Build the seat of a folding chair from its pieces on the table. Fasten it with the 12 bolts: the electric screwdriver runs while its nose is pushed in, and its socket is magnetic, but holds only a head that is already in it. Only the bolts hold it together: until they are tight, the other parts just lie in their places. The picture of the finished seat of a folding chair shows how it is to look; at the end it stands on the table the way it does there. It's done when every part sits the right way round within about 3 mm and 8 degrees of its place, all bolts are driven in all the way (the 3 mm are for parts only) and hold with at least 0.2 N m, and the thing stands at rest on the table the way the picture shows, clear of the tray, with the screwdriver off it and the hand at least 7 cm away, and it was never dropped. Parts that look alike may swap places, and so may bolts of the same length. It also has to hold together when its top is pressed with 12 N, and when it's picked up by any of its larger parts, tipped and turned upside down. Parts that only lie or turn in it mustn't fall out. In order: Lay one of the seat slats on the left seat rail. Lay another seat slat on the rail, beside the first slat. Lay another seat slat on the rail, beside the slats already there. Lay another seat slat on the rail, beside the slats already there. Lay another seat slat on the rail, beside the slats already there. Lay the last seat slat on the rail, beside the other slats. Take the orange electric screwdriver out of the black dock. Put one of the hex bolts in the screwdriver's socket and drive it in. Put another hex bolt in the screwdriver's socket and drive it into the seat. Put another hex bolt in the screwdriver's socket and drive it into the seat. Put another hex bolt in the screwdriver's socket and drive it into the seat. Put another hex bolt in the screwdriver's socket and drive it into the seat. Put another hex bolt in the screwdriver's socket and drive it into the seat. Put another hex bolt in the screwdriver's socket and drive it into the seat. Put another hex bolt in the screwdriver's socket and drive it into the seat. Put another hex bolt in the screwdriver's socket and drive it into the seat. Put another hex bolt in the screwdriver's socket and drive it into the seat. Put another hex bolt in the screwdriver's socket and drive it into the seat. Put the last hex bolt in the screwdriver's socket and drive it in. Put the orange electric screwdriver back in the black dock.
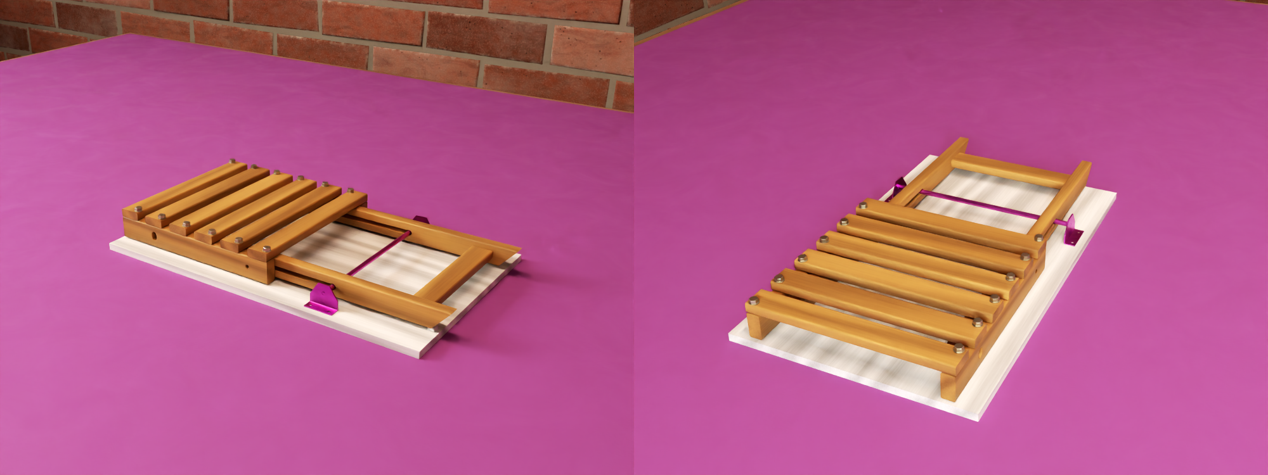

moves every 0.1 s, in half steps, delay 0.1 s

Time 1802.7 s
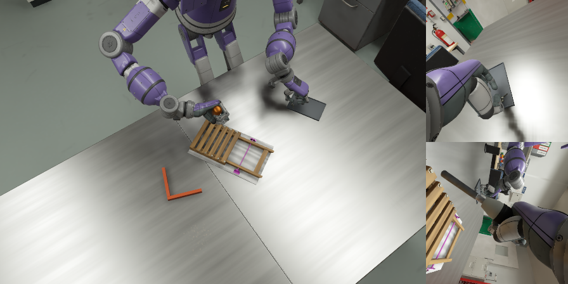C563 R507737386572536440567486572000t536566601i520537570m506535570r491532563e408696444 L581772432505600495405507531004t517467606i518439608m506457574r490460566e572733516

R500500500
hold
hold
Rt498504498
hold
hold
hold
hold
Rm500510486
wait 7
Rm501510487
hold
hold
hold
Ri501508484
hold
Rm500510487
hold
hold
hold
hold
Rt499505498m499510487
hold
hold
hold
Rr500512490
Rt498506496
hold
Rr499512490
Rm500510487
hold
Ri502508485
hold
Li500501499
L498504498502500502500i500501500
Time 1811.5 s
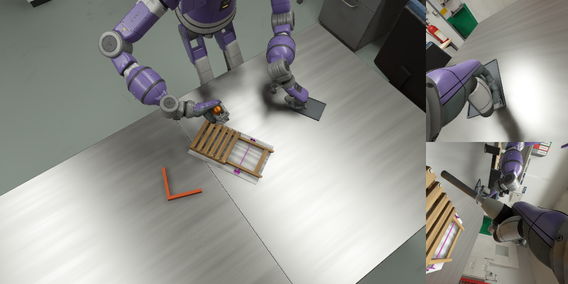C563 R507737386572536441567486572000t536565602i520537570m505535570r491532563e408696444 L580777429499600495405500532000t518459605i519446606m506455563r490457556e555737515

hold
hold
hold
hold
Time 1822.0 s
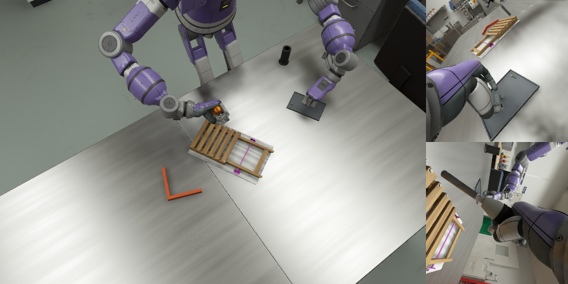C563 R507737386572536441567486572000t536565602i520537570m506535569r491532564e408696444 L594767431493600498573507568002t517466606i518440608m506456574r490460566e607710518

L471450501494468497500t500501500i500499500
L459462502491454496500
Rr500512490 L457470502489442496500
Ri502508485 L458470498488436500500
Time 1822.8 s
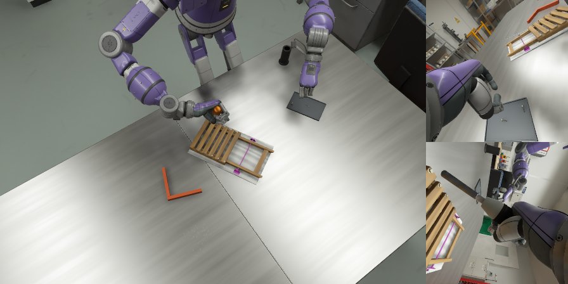C563 R507737386572536441567486572000t536565602i520537570m506535570r491532564e408696444 L582751428502598482510517598004t517467606i518439608m506456574r490460566e600720533

L511478484489432514500
L517486487493434517500
L520494492495434517500
Rt498506496r498512490 L523504498499434518500
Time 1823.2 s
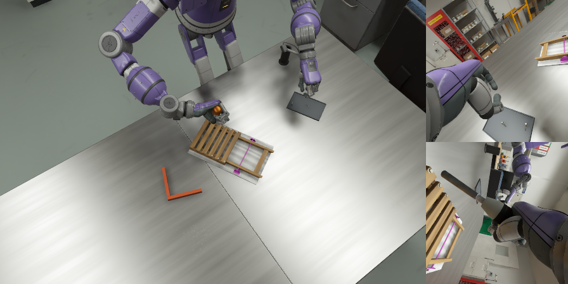C563 R507737386572536440567486572000t536565602i520537570m505535570r491532563e408696444 L584746425501597476463523590004t517467606i518439608m506456574r490460566e586729529

L524512504503432519500
L523518508505432515500
L520524510508434514500e449514458
L518532514510432512500e478502457
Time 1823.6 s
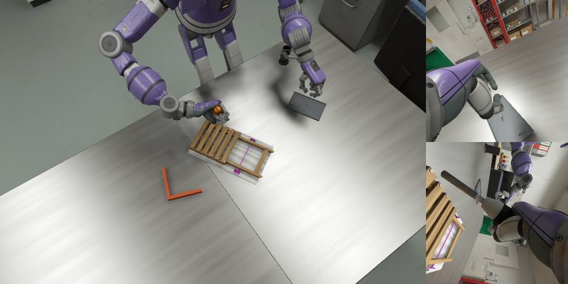C563 R507737386572536440567486572000t536565602i520537570m505535570r491532563e408696444 L589748426500597477424515563004t517467606i518439608m506456574r490460566e573734522

L517536517513432509500e498492455
Rm500510486 L517538519515432505500
L513540519516436501500e469496447
Rt498505496r499512490 L509546518516442499500
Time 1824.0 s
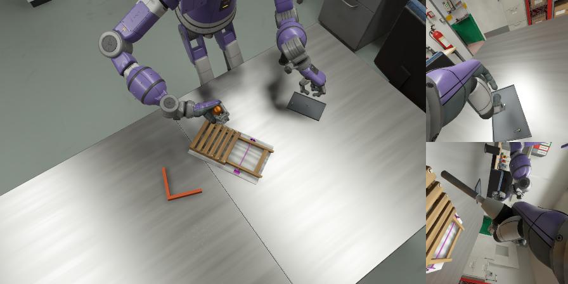C563 R507737386572536440567486572000t536565602i520537570m505535569r491532563e408696444 L593756431504599487401506516004t517467606i518439608m506456574r490460566e570733513

L505548515515452499500
L504552513511466498500
L502552509508478500500
L501544504504490499500
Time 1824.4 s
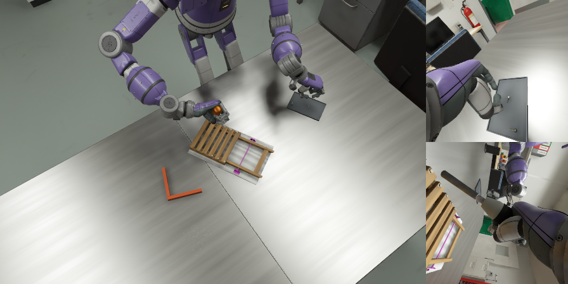C563 R507737386572536440567486572000t536566601i520537570m505535569r491532563e408696444 L594765433507600496401507491004t517467606i518439608m506456574r490460566e564733507

Rm501510487 L500534500
Rt498505498 L498522500500500500500
L498514500
hold
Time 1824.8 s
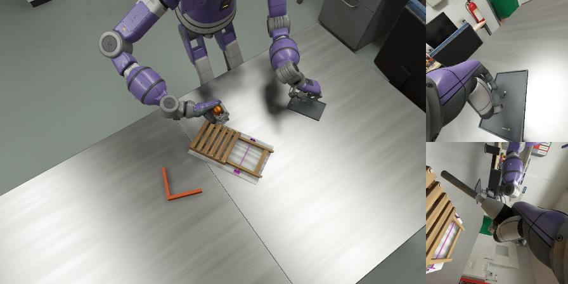C563 R507737386572536440567486572000t536565602i520537570m506535570r491532563e408696444 L594772434508600497401507488004t517467606i518439608m506456574r490460566e563733507

Rt498505497
hold
Rm500510487
hold
hold
Ri501508484
hold
Rm499510487
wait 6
Rm500510487
hold
Ri502508484
hold
hold
hold
hold
Rm501510486
hold
hold
hold
hold
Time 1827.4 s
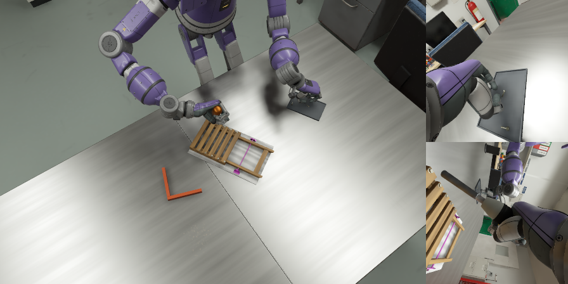C563 R507737386572536440567486572000t536565602i520537570m505535570r491532564e408696444 L594772434507600497401507488004t517467606i518439608m506456574r490460566e563733507

hold
Rm500510487
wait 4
Ri502508485
hold
Rm499510487r500512490
hold
L502504498500494500500
Rr499512490 L503506494500486500500
L501508492500482500500
L500508492500482500500
L499510494500484500500e500492480
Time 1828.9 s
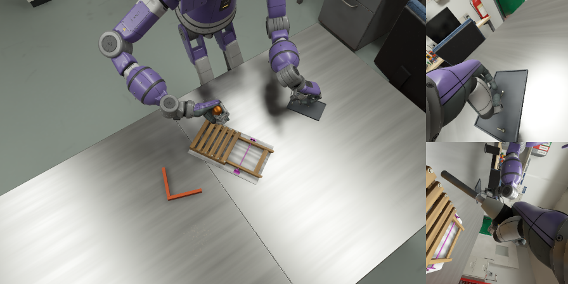C563 R507737386572536440567486572000t536565602i520537570m505535570r491532564e408696444 L594774433508600498403507479004t517467606i518439608m506456574r490460566e561732503

L499510496500488500500
Rt499506496 L500510498500492500500e512494492
Rm500510487 L498512500
L502512500
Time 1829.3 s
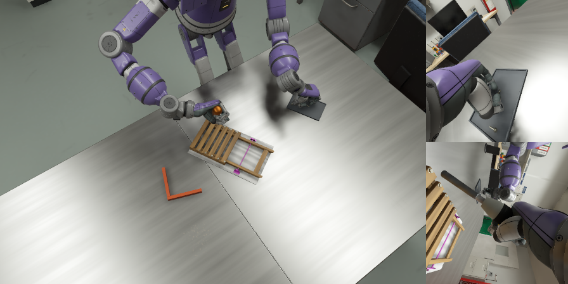C563 R507737386572536440567486572000t536565602i520537570m505535570r491532564e408696444 L594776432508600499405507471004t517467606i518439608m506456574r490460566e562730501

Ri501508485r498512490 L500512502
L500508502
L500500500
Rt498505497 L500498500
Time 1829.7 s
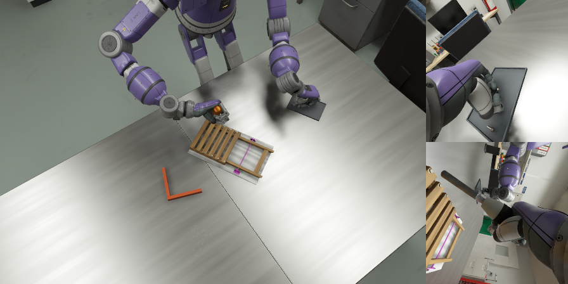C563 R507737386572536440567486572000t536566601i520537570m505535570r491532563e408696444 L594777432508600499404507471003t517466605i518439608m506456574r490460566e562731501

Lt500502502
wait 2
Rt498505497
Rr499512490
L500504502
L500508502t500499500i500502500
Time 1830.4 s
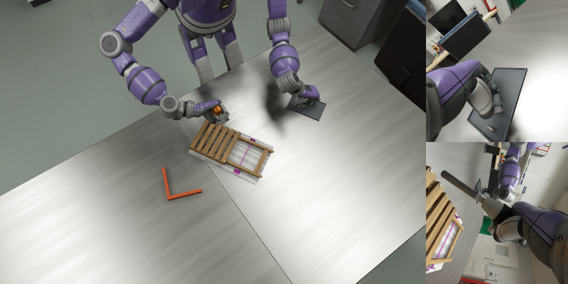C563 R507737386572536440567486572000t536565602i520537570m505535570r491532564e408696444 L594777432508600499404507471004t517467606i518439608m506456574r490460566e562731501

Lt500499499i500502499
Lt500496499i500504498m500500498r500500499
Rm501510486 Lt501494498i501505497m500500497r500500497
Lt501496499i501504498m500500497
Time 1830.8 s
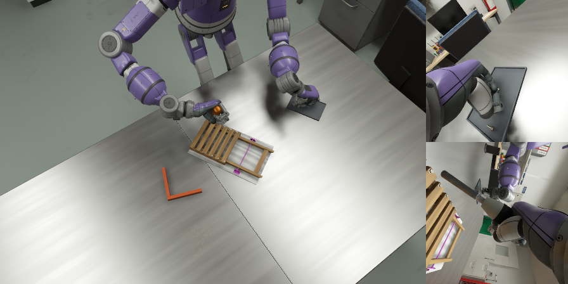C563 R507737386572536440567486572000t536565602i520537570m506535570r491532564e408696444 L594777432508600499404507471000t518463604i519443606m506456572r490460564e562731501

Lt500497499m500500497r500500497
L502502500t500498500i500502500m500500497r500500497
Lt500498500i500502500m500500497
L500504500t500498500i500502500m500500497r500500497
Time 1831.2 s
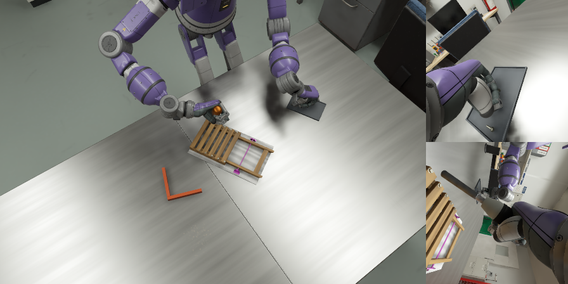C563 R507737386572536440567486572000t536565602i520537570m506535569r491532564e408696444 L594778432508600499404507471000t518460603i519446605m507456568r490460561e562731501

Rt498505498m500510487 Lt500497500i500503500m500500497
L500506500m500500497r500499497
Lm500500497
L500506500m500499498
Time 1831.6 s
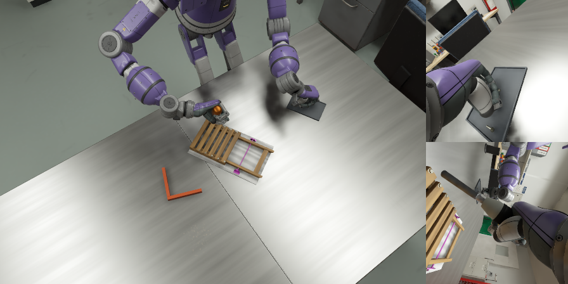C563 R507737386572536440567486572000t536565603i520537570m506535570r491532564e408696444 L594777432508600499405507471000t518459604i519446606m507456564r490459557e562731501

Lt500499501i500501500r500499500
Lm500500501r500499501
L500504500m500500502r500500502
Rt497505496m499510487 Lm500500503
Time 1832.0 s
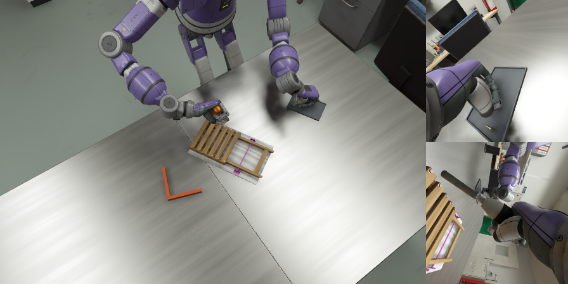C563 R507737386572536440567486572000t536565603i520537570m506535570r491532564e408696444 L594777432508600499405507471000t518459604i519446606m507456565r490458558e562731501

hold
L500506500
Rt498505497
Lr500500501
hold
Ri502508484
Le420508493
Rm500510487
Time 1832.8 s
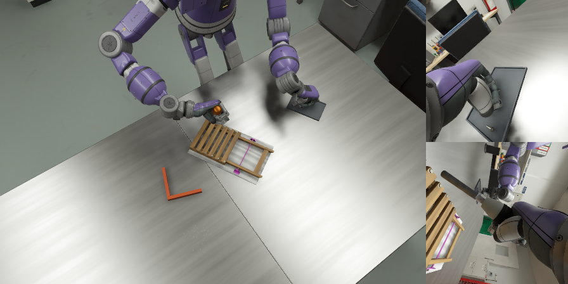C563 R507737386572536440567486572000t535565602i520537570m505535570r491532564e408696444 L595777431508600498404507471000t518459605i519445607m507456567r490458560e557731500

L497502506i501503499
L501494504t500498500r500500499e507500505
Rt499505497 L502484502t500498499i500504498m500500499
L502474500t500497498i500504498m500500498r500499498e518498503
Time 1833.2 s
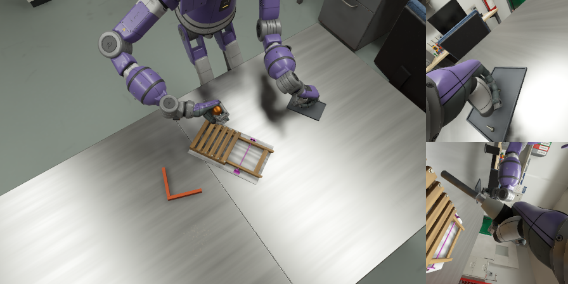C563 R507737386572536440567486572000t535565602i520537570m505535570r491532564e408696444 L594776432508600499404507471000t518459605i519446607m507456567r490458559e553732500

Rm501510486 L500478500t501496498i501505498
L500486500t501495498m500500498r500499498e518500501
hold
Lm500500498
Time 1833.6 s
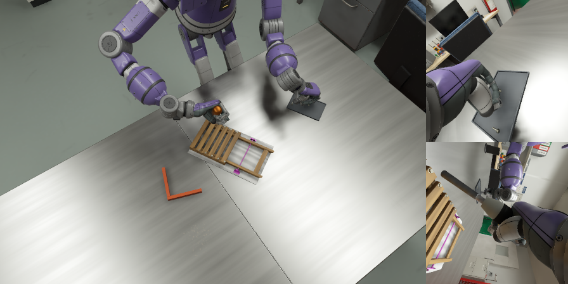C563 R507737386572536440567486572000t536565602i520537570m506535569r491532564e408696444 L594773432508600499404507471000t518459605i520447607m507455564r490457557e556732500

Lr500500499
hold
Rm500510487
Rr500512490 Lm500499500
hold
Rr499512490
hold
hold
Rm499510487
hold
Lt501495497
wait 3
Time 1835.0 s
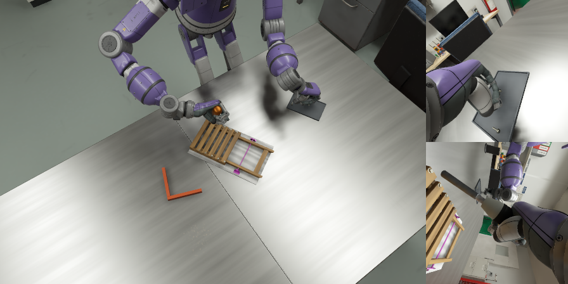C563 R507737386572536440567486572000t536565602i520537570m506535570r491532564e408696444 L594773432508600499404507471000t518459606i520447607m507455563r490457556e556731500

Ri501509485
hold
hold
hold
Rm500510486
Rt498505497
hold
hold
Ri502508485
hold
hold
hold
Rm501510487
hold
Rr498512490
hold
Rt498506497
hold
Rm500510487
Rr499512490
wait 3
R500496500m499510487 L500496500
R500488498 L500486500e510498500
R500482498 L500474498
R500478500 L496460499498502500500e524496503
R500476502 L489448496492506500500e533498508
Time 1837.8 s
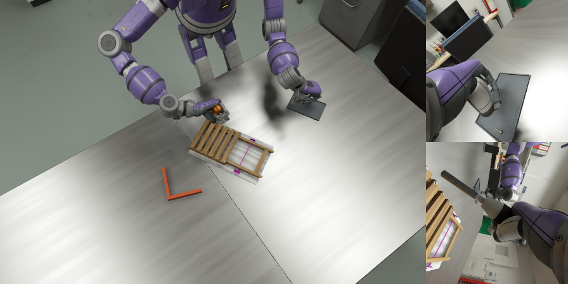C563 R507734386572536440567486572000t536565602i520537570m505535570r491532564e407694443 L594768432508600498404507472000t518459606i520447607m507455563r490457556e559731500

R500480502 L481444492486512499500e530502516
R500488502 L470448486480518500500
R500494500 L459456478471524501500
R502492498500500498500 L454464473465530500500
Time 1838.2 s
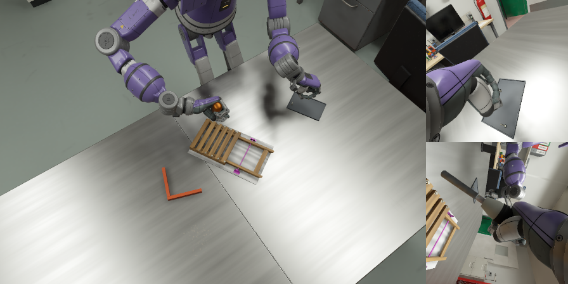C563 R507731386572536440567486572000t536565602i520537570m505535570r491532564e406692443 L588757428507598483402504483000t518459606i520447607m507455563r490457556e562732505

R508488500499500494500m500510486 L449470470463536501500
R516480499500498490500 L449472470463538503500e505514548
R525472499499498485500 L449474468465540503500e524506543
R531462498499498482500 L451474466464542505500e551498540
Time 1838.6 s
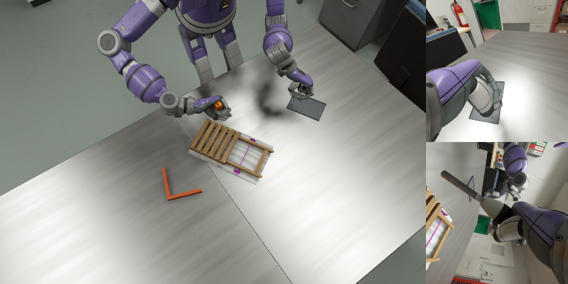C563 R510727385575530441566482573000t536565602i520537570m505535570r491532564e408695443 L577751421498591458400501508000t518459606i520447607m507455563r490457556e563735514

R535458500500498478500 L453474469468544508500e560492536
R537456499498498477500r499512490 L459474470471546511500
R535454498498498477500t498506496 L461474470475546516500
R533454498498498477500m501510487 L465478471476546518500
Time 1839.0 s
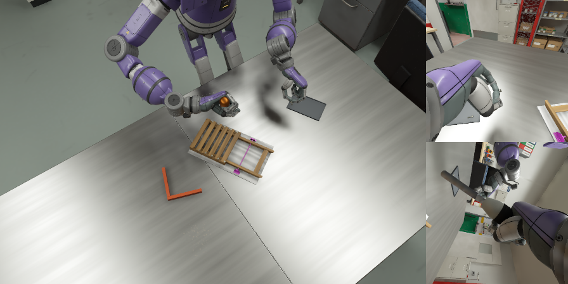C563 R518718385579517441561472574000t536565602i520537570m505535569r491532564e413703444 L567745414476580445408499539000t518459605i520447607m507455563r490457556e573734520

R535458497499498475500 L465480471478548520500e550484516
R538460493499498475500 L466484473481548523500
R540460493499498475500 L466488477483546525500
R538460493499498475500 L465490479485544528500
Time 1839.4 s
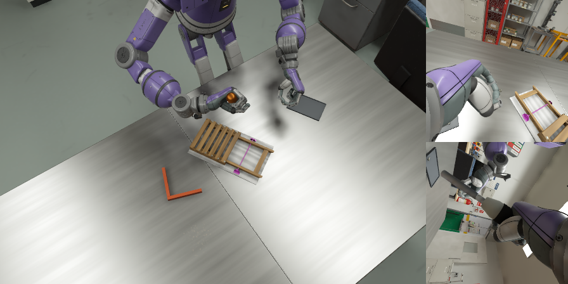C563 R525709384582502442554464576000t536565602i520537570m506535570r491532564e420711443 L558741409447566448426493567000t518459605i520447607m507455563r490457556e582730522

R538460495497498473500 L459494480484544530500
R538462495497498473500m500510487 L459498480484540530500
R537468497499498475500 L463502483487534528500i500504498
R535480498500498480500 L470502486490526522500
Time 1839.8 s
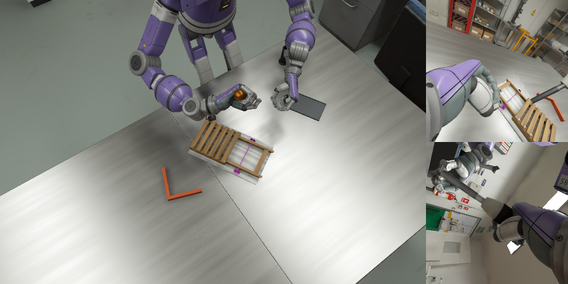C563 R533701383582485444545456577000t536565602i520537570m506535570r491532564e432719442 L548740406422548461450488586000t518459605i519447607m507455563r490457556e590725519

R530494504499498485500 L480504490493518515500e524478482
R527504507500500490500 L487504493494510509500
R521512508501500496500m499510487
R517516507
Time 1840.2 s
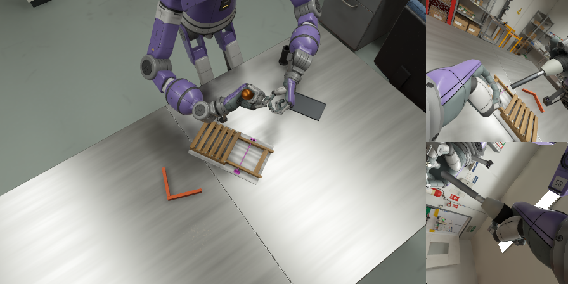C563 R540701384580478445541453578000t536565602i520537570m505535570r491532564e439723443 L545740405415540466458488590000t518459605i519447607m507455563r490457556e593722516

R511514506
R507512503
R506508501
L500498500
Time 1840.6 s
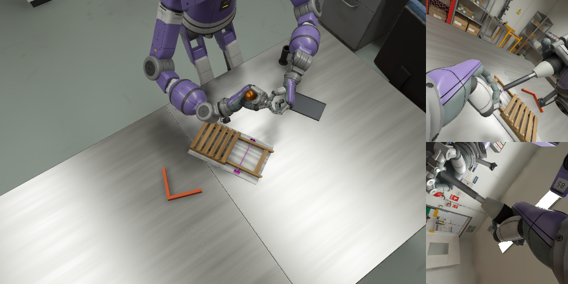C563 R541704385580478445541453578000t536565602i520537570m505535570r491532564e441725444 L545740405415540466458488590000t518459605i519447607m507455563r490457556e593722516

hold
hold
hold
Rm500510486
Ri501508484
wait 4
Lt501494496
hold
Rm501510487
hold
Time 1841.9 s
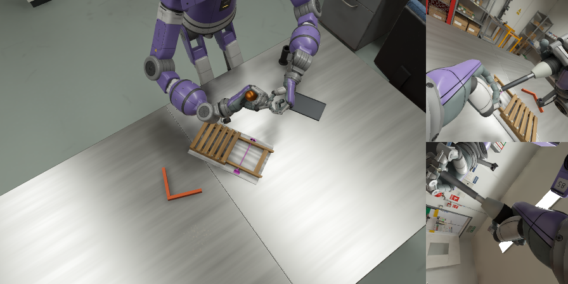C563 R541704385580478445541453578000t536565602i520537570m505535570r491532564e441725443 L545740405415540466458488590000t518459605i519447607m507455563r490457556e593722516

hold
hold
hold
hold
Rm500510487
hold
hold
hold
hold
Ri502508485
hold
Rm499510487
hold
Rt498505496
hold
hold
hold
Rt498505498
hold
Rm500510486
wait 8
Rm501510487
R498502498504500501500
R497508493508502500500
R496512489514508503500
R496512489515518507500
R495506493513518509500
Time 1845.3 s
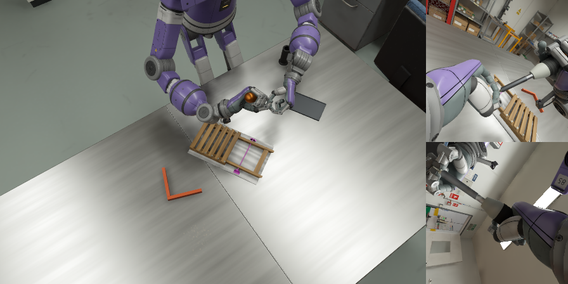C563 R541706383579482441544448574000t536565602i520537570m506535570r491532564e440725446 L545740405415540466458488590000t518459605i519447607m507455563r490457556e593722516

R498504498505510505500m500510487
R502500502496494497500
R505496507489480492500
R506494511486474489500
